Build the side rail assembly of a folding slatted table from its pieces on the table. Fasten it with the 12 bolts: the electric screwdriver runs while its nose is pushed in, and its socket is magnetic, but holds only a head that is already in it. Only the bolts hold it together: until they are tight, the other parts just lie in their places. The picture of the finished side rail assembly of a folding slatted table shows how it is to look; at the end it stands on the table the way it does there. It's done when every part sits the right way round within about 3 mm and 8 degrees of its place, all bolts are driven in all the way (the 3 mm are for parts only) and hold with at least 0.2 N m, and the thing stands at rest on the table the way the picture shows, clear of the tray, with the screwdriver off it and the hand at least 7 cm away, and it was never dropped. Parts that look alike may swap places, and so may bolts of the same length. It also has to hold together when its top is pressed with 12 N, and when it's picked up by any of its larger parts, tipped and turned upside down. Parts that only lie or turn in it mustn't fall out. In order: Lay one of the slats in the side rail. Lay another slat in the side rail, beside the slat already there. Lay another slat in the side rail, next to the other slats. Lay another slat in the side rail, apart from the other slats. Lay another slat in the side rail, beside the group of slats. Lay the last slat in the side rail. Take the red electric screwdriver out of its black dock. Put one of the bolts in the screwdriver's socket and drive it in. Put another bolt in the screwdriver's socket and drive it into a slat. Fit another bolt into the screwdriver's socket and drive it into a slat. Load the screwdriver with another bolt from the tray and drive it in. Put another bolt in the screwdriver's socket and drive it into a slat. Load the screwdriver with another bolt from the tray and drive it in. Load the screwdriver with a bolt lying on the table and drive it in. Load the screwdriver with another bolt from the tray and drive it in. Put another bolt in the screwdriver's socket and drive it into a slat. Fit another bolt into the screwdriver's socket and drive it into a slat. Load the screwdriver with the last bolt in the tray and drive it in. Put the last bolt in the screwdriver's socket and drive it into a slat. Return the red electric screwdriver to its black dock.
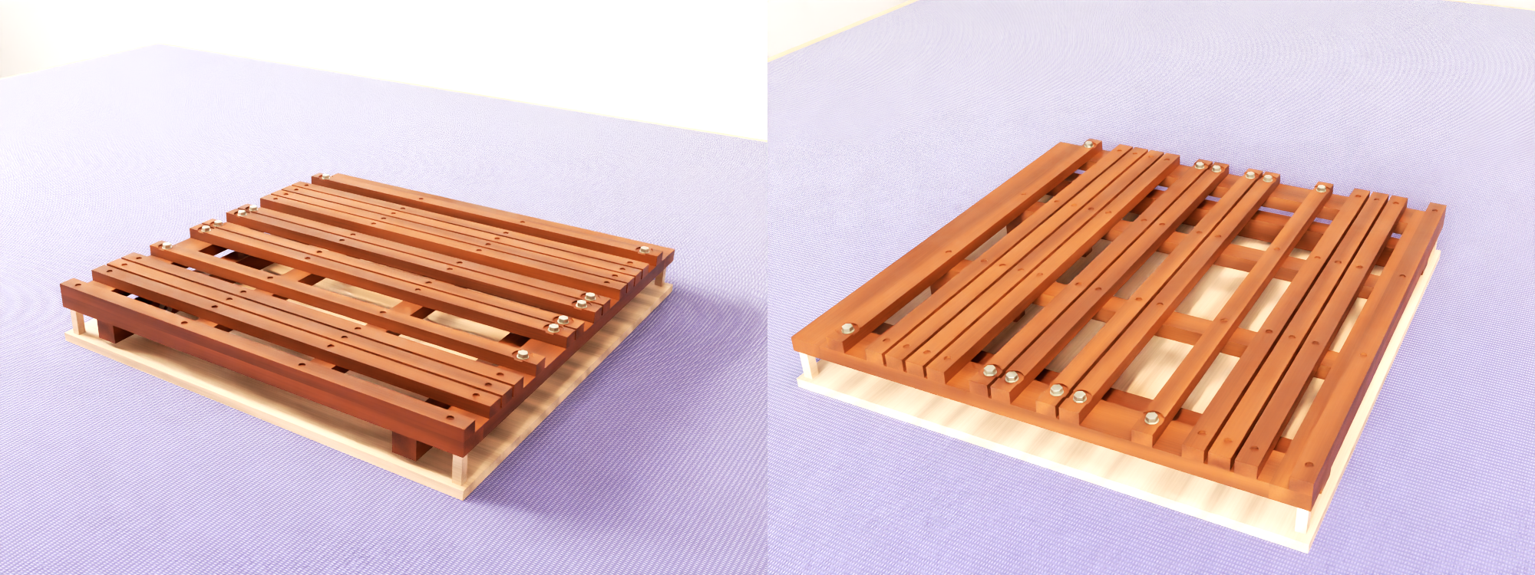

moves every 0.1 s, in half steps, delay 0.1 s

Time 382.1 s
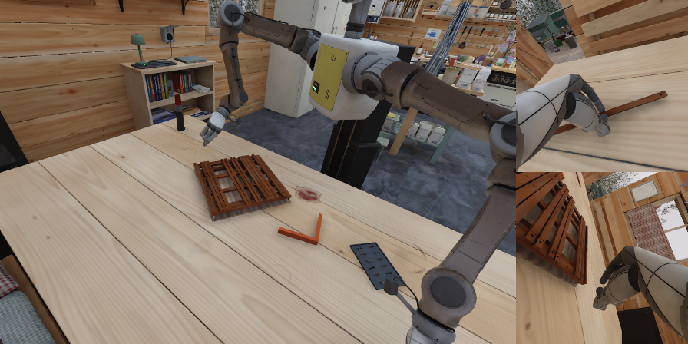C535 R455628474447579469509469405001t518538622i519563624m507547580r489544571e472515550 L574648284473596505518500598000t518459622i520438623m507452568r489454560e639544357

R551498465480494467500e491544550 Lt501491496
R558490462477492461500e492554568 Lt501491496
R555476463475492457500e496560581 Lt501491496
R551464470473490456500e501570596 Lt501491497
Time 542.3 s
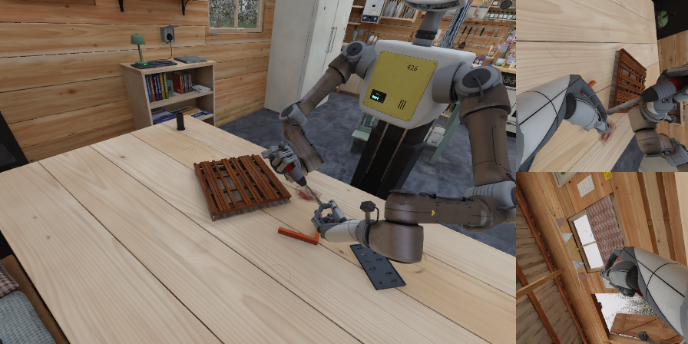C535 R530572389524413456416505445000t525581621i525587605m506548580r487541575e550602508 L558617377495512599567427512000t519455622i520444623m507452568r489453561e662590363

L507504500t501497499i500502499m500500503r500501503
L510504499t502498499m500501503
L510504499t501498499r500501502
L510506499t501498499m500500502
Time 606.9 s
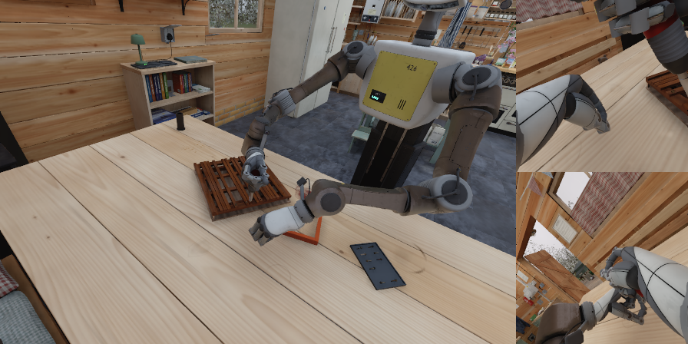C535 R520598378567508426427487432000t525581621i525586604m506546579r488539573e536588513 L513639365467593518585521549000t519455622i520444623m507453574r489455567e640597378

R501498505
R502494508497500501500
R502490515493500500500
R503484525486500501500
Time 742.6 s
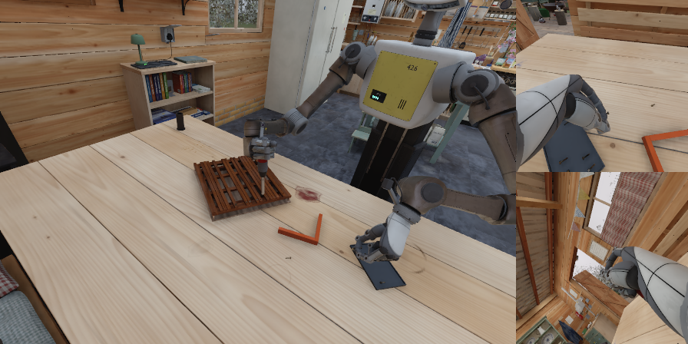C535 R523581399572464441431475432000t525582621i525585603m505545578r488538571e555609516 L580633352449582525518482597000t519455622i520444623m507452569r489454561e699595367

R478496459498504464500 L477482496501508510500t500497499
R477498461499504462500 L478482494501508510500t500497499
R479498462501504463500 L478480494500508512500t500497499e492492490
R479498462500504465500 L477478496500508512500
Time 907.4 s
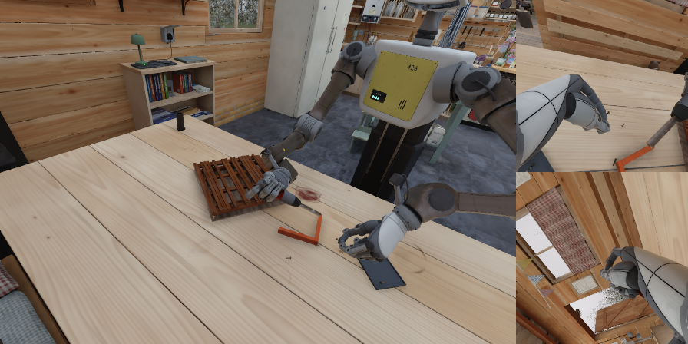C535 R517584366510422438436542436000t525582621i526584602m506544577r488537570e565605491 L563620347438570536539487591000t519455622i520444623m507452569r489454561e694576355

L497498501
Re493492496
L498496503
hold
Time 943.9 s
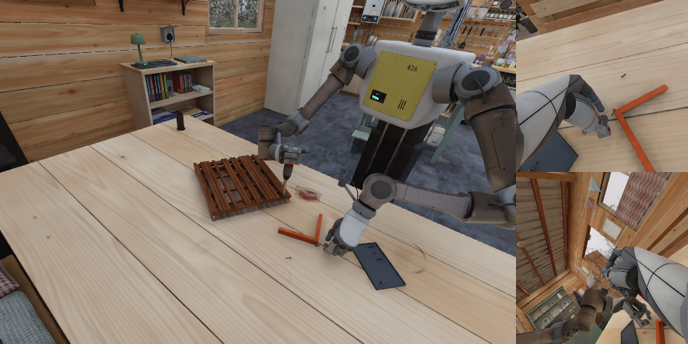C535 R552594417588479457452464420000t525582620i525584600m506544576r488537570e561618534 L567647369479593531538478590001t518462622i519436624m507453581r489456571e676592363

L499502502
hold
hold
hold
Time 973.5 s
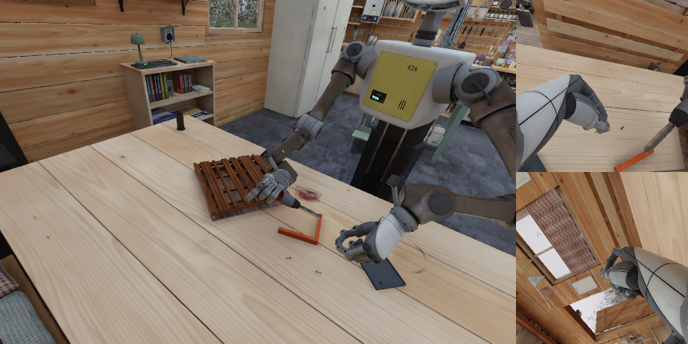C535 R517585365510422438436543436000t525582620i525584600m506544576r488536569e566604491 L562620347438569537539487591000t519455623i520445623m507453575r489456567e692586360

R470478508500500500500 L518506501
R455470520500500507500 L525510501498502499500m499500501
R448462536501498517500e462480512 L525512501495506497500
R456464558501498526500 L520512498490510494500
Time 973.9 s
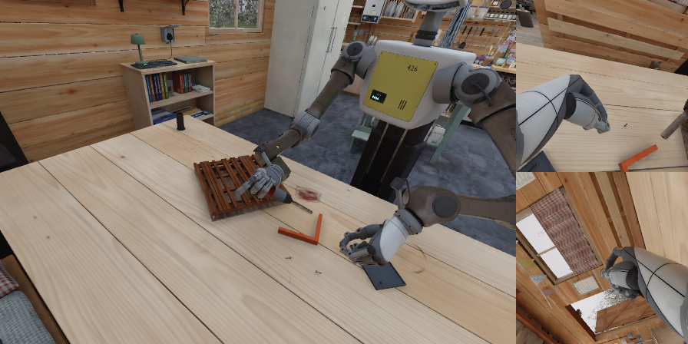C535 R508580369515423438434539436000t525582620i525584600m506544576r488536569e560601492 L566623346440571537541488590000t519455623i520445623m507453575r489456567e696585360

R474468575500498535500e471508548 L512514496486512489500
R490478583501496538500 L502516492485514486500t500498498i500502499m500500501r500500501
R501480584500496539500 L496516491485516486500t500498499i500501500m500500502r500501502
R506482583500496539500m500501496 L496516488483516485500t500503499i500496500m500501504r500501504
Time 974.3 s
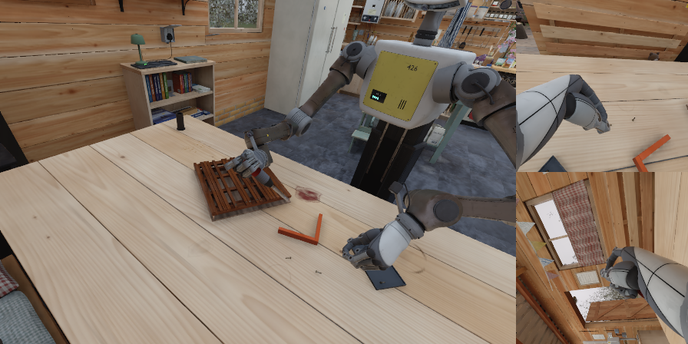C535 R505576383533429439428523434000t525582620i525584600m506544576r488536569e555603502 L567626344448578535548493587000t519455623i520445623m507453576r489456568e696582358

R506480583500496539500 L494514490483516485500t500500499i500498501
R505480585500496539500 L493514489483516485500t499503500i499496501m500500503
R505482585500496539500 L492514490485516486500t499503500i499496500
R505480585499496541500 L492516490485516486500
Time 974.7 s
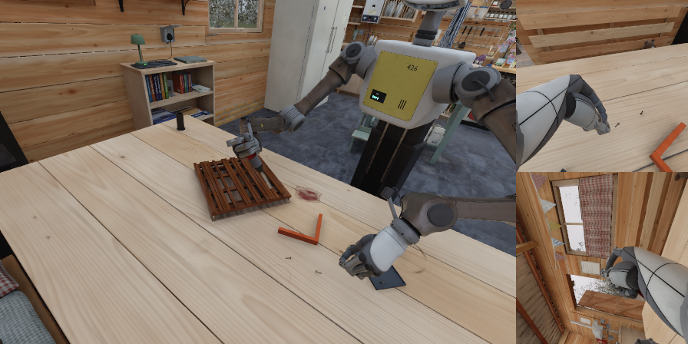C535 R507573400553441439426502433000t525582620i525584600m506544575r488536569e550606517 L567630341461587531558497582000t518457622i519441624m507453580r489457571e691577355

R505480585499496541500 L492516490483516485500
R504478586499494541500 L493518491483516485500
R505478585499494541500 L494518494485516486500
R502476583500496539500i500494498 L495520497486514489500
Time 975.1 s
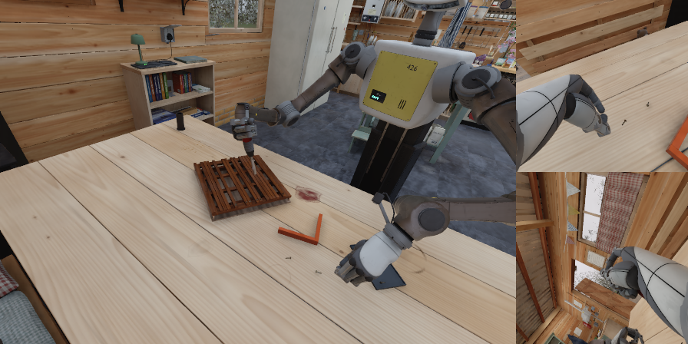C535 R508571417570459441430481431000t525582620i525584600m506544575r488536569e546606530 L565635338474593524567499574000t518459622i519439623m507453581r489457571e685574353

R502478578499496532500 L498520499487510490500
R501484561500496523500 L499518502491506495500
R501488540499498513500 L502512501
R500490523499498506500 L502510501498500499500
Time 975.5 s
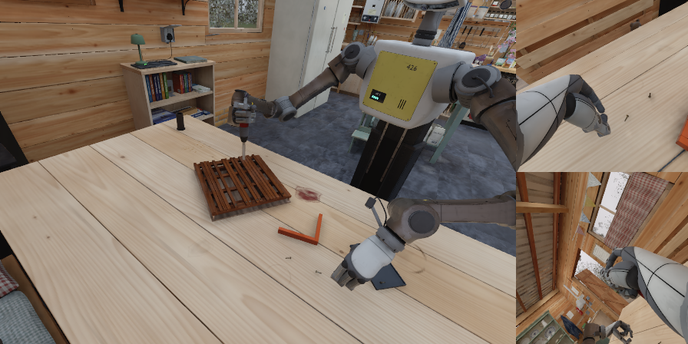C535 R509568432577475442437467430000t525583620i525584600m506544575r488536569e543603543 L565640338481596519572500570000t518459622i519439623m507453581r489457571e681575354

R502492515 L502506501
R502494513 L501504503
R501496510499500502500
L501500503
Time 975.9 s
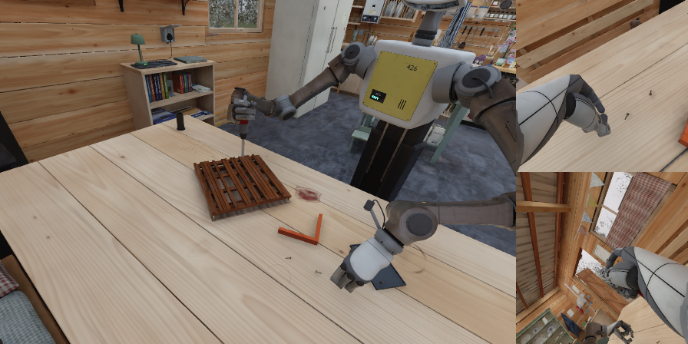C535 R509567434578475443437467429000t525583620i525584600m506544575r488536569e543603544 L565641338482597519572500570000t518459622i519439623m507453581r489457571e680576354

R502496504
hold
R502498504501500503500
hold
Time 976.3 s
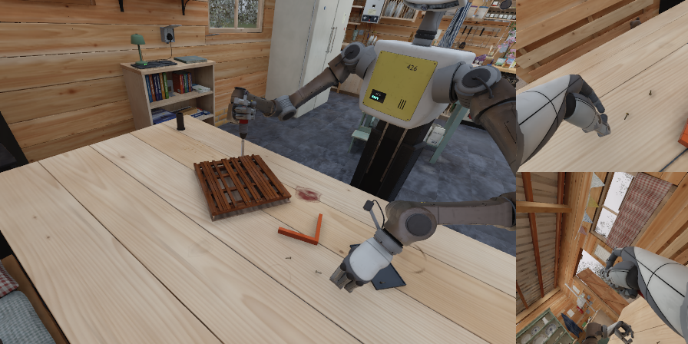C535 R509567435578476443438466430000t525583620i525584600m506544575r488536569e543603544 L565641338481596519572500570000t518459622i519439623m507453581r489457571e680576354

hold
hold
R502496501
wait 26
L499502509505492499500
L496506514508482498500
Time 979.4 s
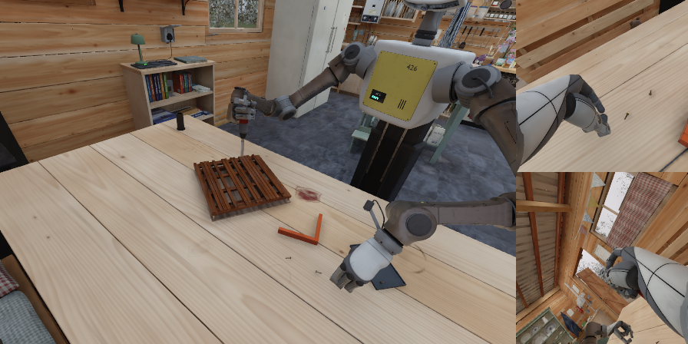C535 R509567435578476443438466430000t525583620i525584600m506544575r488536569e543603544 L565641338481596519571500570000t518459622i519439623m507453581r489457571e680576354

L496508519511474497500e479518508
L494508522515468495500
L492506521515466495500
L493506519513468494500
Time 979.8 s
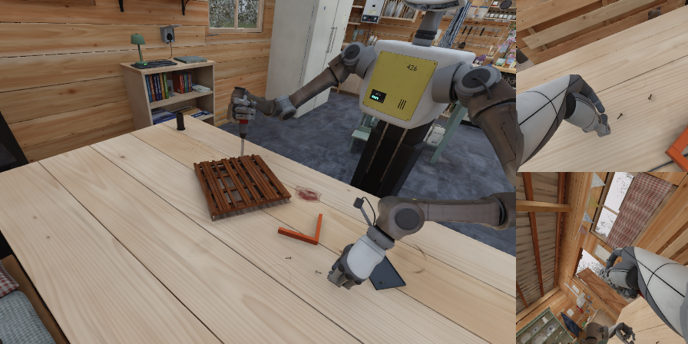C535 R509567435578476443438466430000t525583620i525584600m506544575r488536569e543603544 L563644342479595525553489584000t518459622i519439623m507453581r489457571e676581356

L496510519513468494500
L495514516515470495500
L498516511509478496500
L500514504504490498500
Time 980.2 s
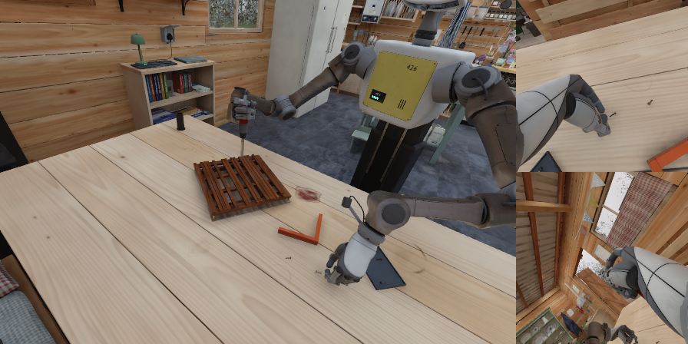C535 R509567435578476443438466430000t525583620i525584600m506544575r488536569e543603544 L562647345477593529534480592000t518459622i519439623m507453581r489457571e672585359

L502510501501496498500
L502506501500498500500
L502504504
L503502502
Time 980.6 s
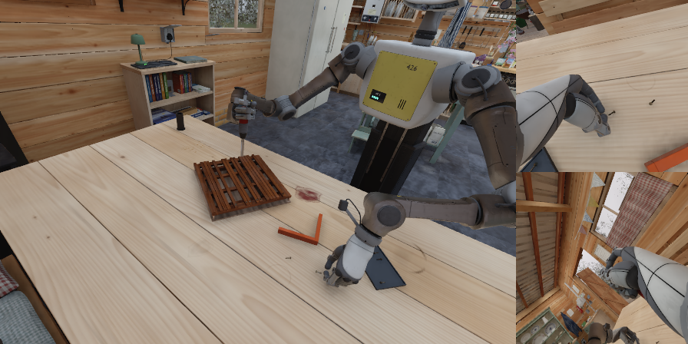C535 R509567435578476443438466430000t525583620i525584600m506544575r488536569e543603544 L562649345476593529532479592000t518459622i519439623m507453581r489457571e672586360

L502502501
hold
hold
hold
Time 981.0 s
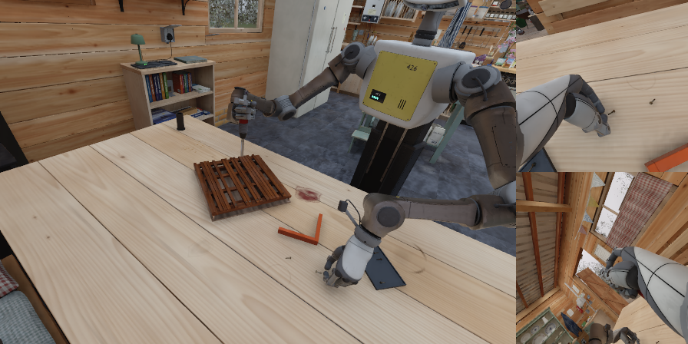C535 R509567435578476443438466430000t525583620i525584600m506544575r488536569e543603544 L562650346476593529532479592000t518459622i519439623m507453581r489457571e672587360

hold
hold
hold
hold
hold
hold
hold
hold
L501498503
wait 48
L493502503
L488506504
L485506505
L487506506
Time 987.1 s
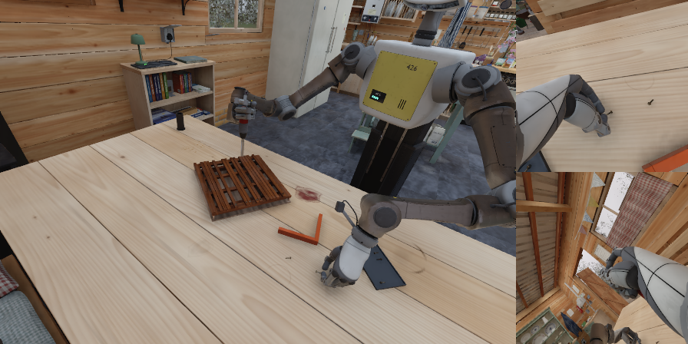C535 R509567435578476443438466430000t525583620i525584600m506544575r488536569e543603544 L560651346476593529532479592000t518459622i519439623m507453581r489457571e669588361

L492506505
L499506502
L502506501
L503506502
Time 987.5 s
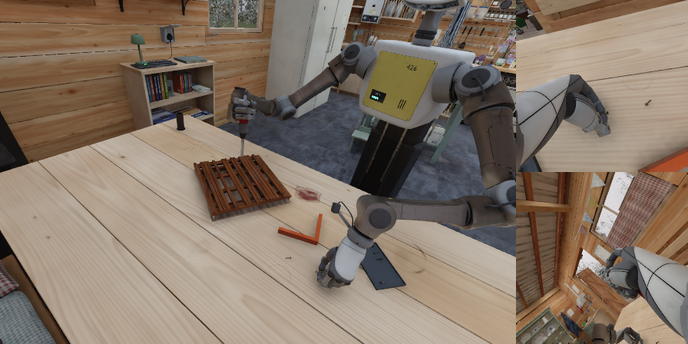C535 R509567435578476443438466430000t525583620i525584600m506544575r488536569e543603544 L559653346476593529532479592000t518459622i519439623m507453581r489457571e668589362

L503504502
hold
Li500499501
L503504502t500499500i500500501
Lt501496500i500503501
hold
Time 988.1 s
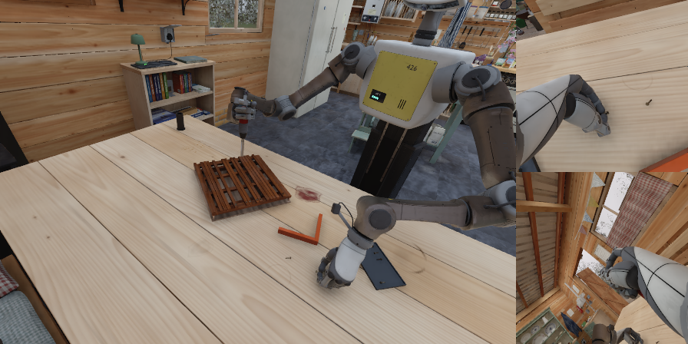C535 R509567435578476443438466430000t525583620i525584600m506544575r488536569e543603544 L559653346476593529532479592000t518459622i520440623m507453581r489457571e668589362

L502504504t501496500i500503501
Lt500499500i500501500m500500499
Lt500496498i500504498m500500497r500499498
Lt501494498i501505498m500500496r500500497
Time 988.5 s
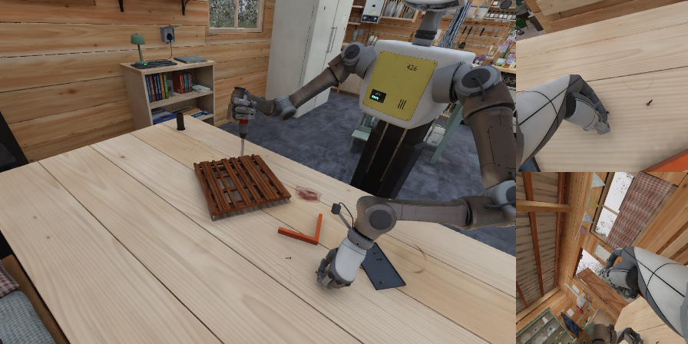C535 R509567435578476443438466430000t525583620i525584600m506544575r488536569e543603544 L559653346476593529532479592000t519456622i520443623m507453580r489457571e668589362

Lm500500496r500500497
L502502504m500500497r500500497
L501500503t500495498m500500497r500500497
L501498503t500495498m500500497r500500497
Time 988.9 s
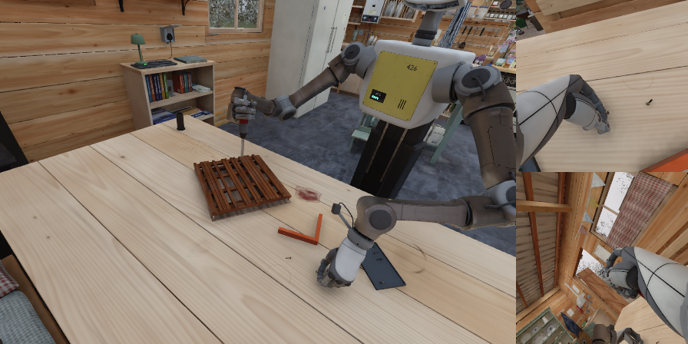C535 R509567435578476443438466430000t525583620i525584600m506544575r488536569e543603544 L559653346476593529532479592000t519455622i520443623m507453575r489456567e668589362

L501492503t500495498m500500497r500500497
L501486503m500500497r500499497
L501480503m500500497
L503480502m500499497r500499498e495486492
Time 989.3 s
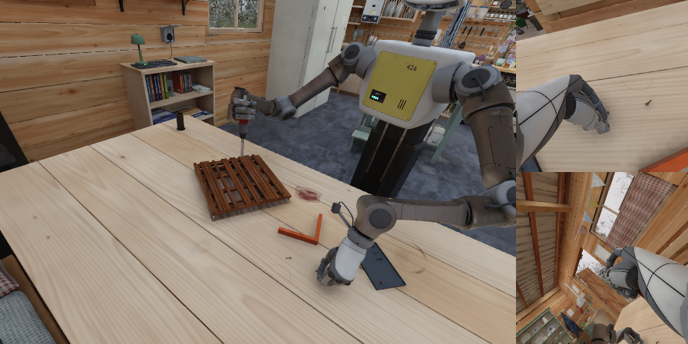C535 R509567435578476443438466430000t525583620i525584600m506544575r488536569e543603544 L559651346476593529532479592000t519455622i520444623m507453571r489456563e668588361

L503480502r500499498
L502482501m500499499r500499499
hold
hold
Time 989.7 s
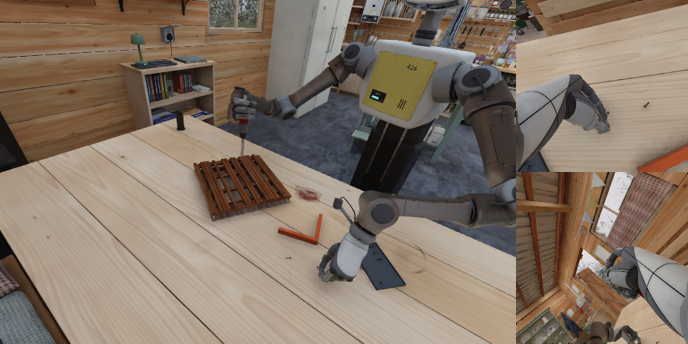C535 R509567435578476443438466430000t525583620i525584600m506544575r488536569e543603544 L559648346476593529532479592000t519455622i520444623m507452569r489455561e668586360

L502498501
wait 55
Lt502496498
Lt502496498
R501498494500500500500 L503492502t502496498
R503502476499500497500 L503484502501500503500t502495498
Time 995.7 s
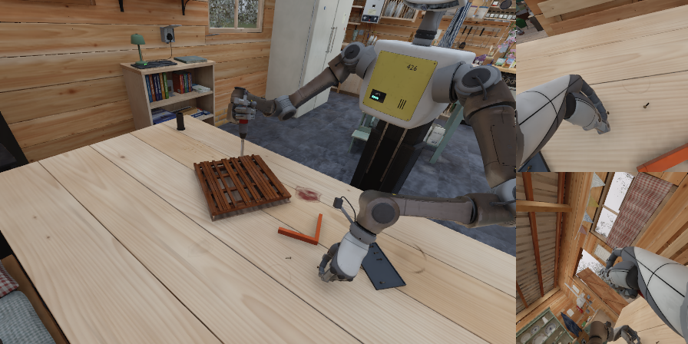C535 R508567434578476443438466430000t525583620i525584600m506544575r488536569e543603544 L559647346476593529532479592000t519455622i520444623m507452569r489454561e669586360

R503508455501500491500 L504478500501500505500t502495498
R504512439500502481500e503504453 L507478500502500508500t502495498
R502512431500504472500 L506480501502500508500t502496498
R501510428501504468500 L506478501503500511500t502496498
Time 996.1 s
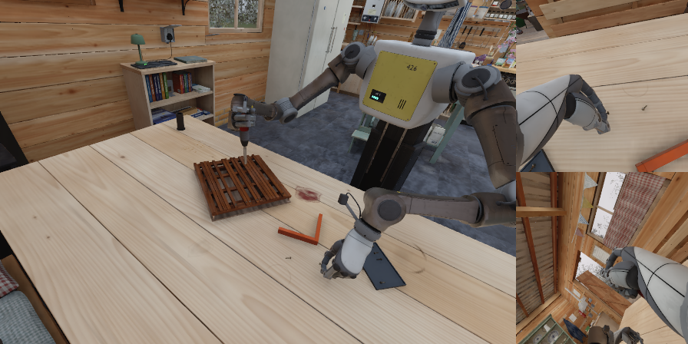C535 R508569424575467442434472430000t525583620i525584600m506544575r488536569e544604537 L559644346472591530533479592000t519455622i520444623m507452569r489454561e671585359

R499508427500504465500 L505474503502500513500t502495498
R499510427500504465500 L508474502503500514500t502495498
R499510427501504463500 L508474502503500514500t502495498
R499510427501504463500 L506472501504500516500t502496498
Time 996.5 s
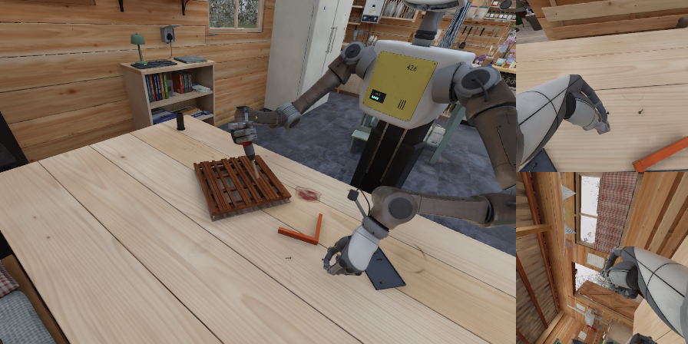C535 R507572406561448441428492432000t525583620i525584600m506544575r488536569e548606522 L560638347463587532535481592000t519455622i520444623m507452569r489454561e677585358

R499510427501504463500 L505470503504500516500t502496498
R498510429501504463500e515492439 L506470501502498515500t502495498
R498510429501504463500 L507470504502498515500t502495498
R498508429501506463500 L507470504504500516500t502495498i500504497e522496499
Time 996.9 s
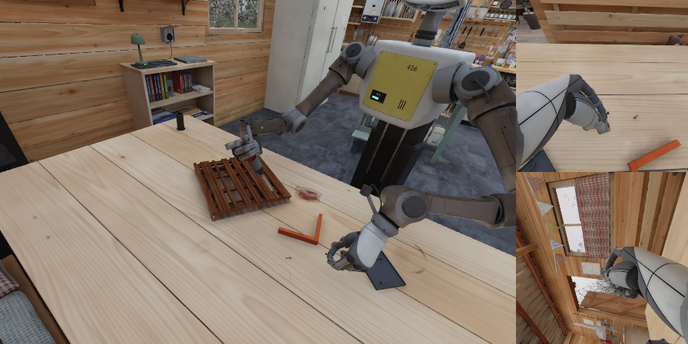C535 R506574392547435440427509433000t525583620i525584600m506544575r488536569e552606513 L561633347454583533536483592000t519455622i520444623m507452569r489454561e682586359

R499510427501506463500 L507470504504500516500t502496498
R502508427501504463500m500501496 L506470501502500515500t502496499
R508512428501504463500 L507474504503500514500t502496499i501504498
R521516433501504463500e529484440 L505476503503500514500t502496499
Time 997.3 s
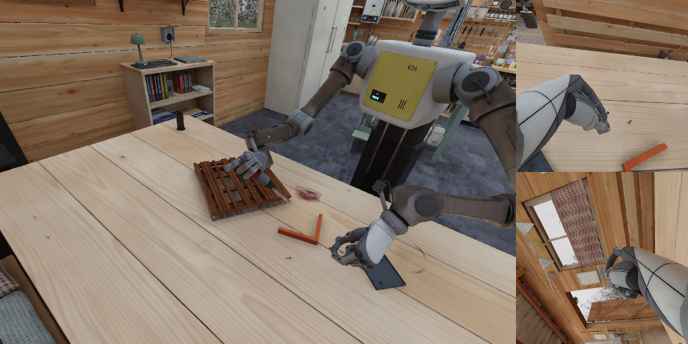C535 R505577374524425439431530435000t525583620i525584600m506544575r488536569e559602495 L561626347444575535538485591000t519455622i520443623m507452569r489454561e689585359

R536522447501504468500e528492456 L505478503502500513500t502496498
R547524468501502479500e528504477 L504478505501500510500t502496498
R546522486502502489500e521510492 L504480505502500508500t502496498
R533514496501500494500 L502484504501500505500t502496499
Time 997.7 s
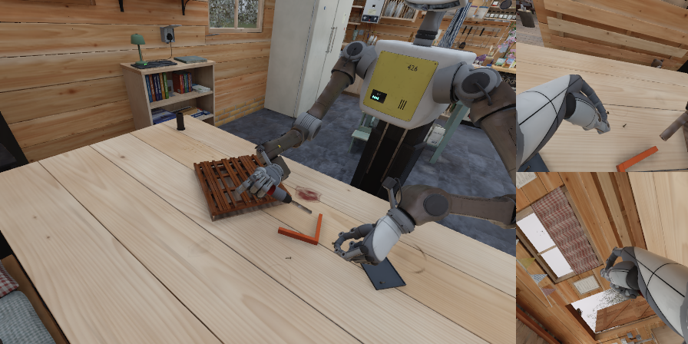C535 R512581366512422439435541436000t525583620i525584600m506543575r488536569e563602490 L562623347439571536539486591000t519455622i520443623m507452569r489454561e691586360

R521506501 L501486503500500504500t502496499
R512502503e499498497 L501490503t502496499
R510502503 L502494504t502496498
R507498504e495494497 L501494503t502496498
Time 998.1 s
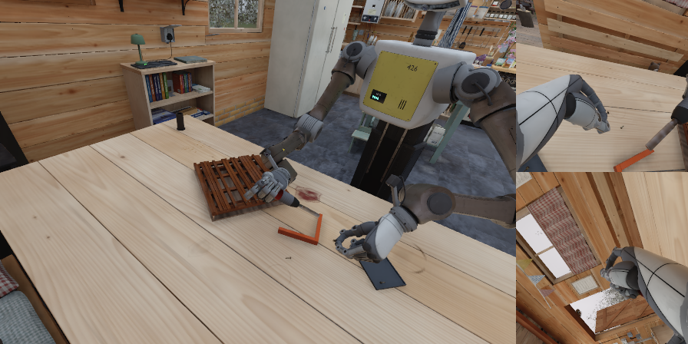C535 R516584365510422438436542436000t525583620i525584600m506543575r488536569e566604491 L562620347438569536539487591000t519455623i520443623m507452569r489454561e693586360

R505498503 L501494503t502496498
Re493492496 L501494503t502496498
Lt502496498
R502496504 Lt502496498
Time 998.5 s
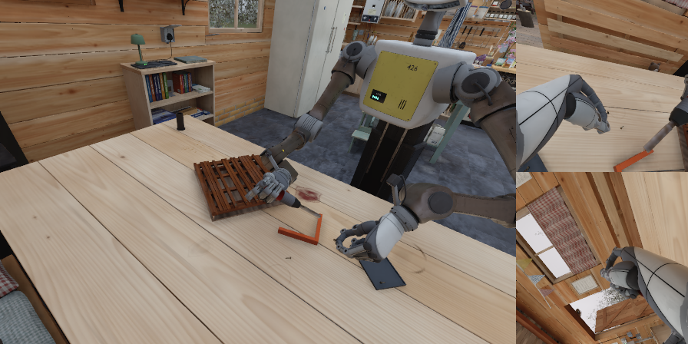C535 R517584365510422438436542436000t525583620i525584600m506543575r488536569e565604491 L562620347438569536539487591000t519455622i520443623m507452569r489454561e693586360

Lt502496499
Lt502496499
Lt502496498
R501496503 Lt502496498
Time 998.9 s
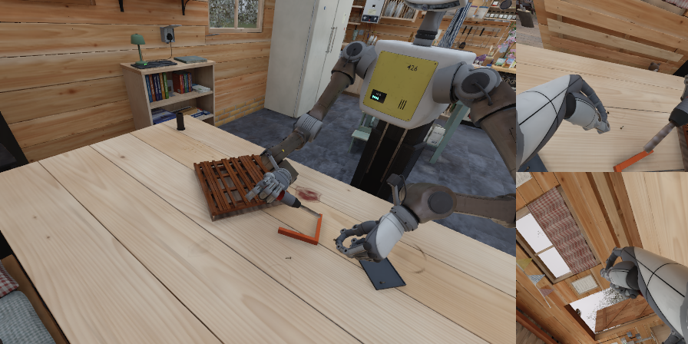C535 R517584366511422438436542436000t525583620i525584600m506543575r488536569e565604491 L562620347438569536539487591000t519455623i520443623m507452569r489454561e693586360

Lt502496498
Lt502496498
Lt502496498
Lt502496498
Lt502496499
Lt502496499
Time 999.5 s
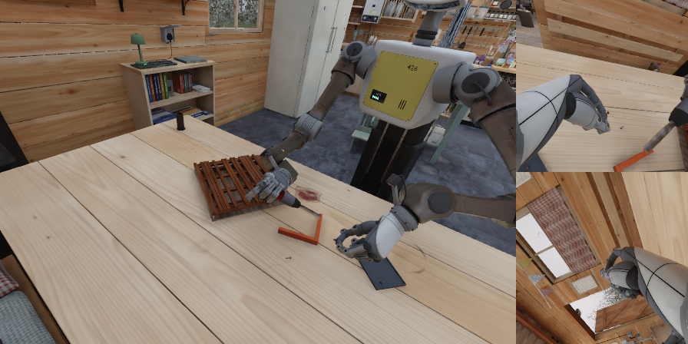C535 R517584365511422438436542436000t525583620i525584600m506543575r488536569e565604491 L562620347438569536539487591000t519455622i520443623m507452569r489454561e693586360

Lt502496499
Lt502496498
Lt502496498i501505497
Lt502496498
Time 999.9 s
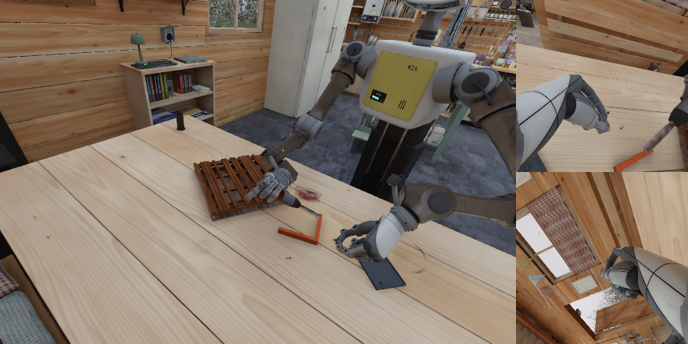C535 R517584365511422438436542436000t525583620i525584600m506543575r488536569e565604491 L562620347438569536539487591000t519455622i520443623m507452569r489454561e693586360

Lt502496498
Lt502496499
Lt502496499
Lt502496499
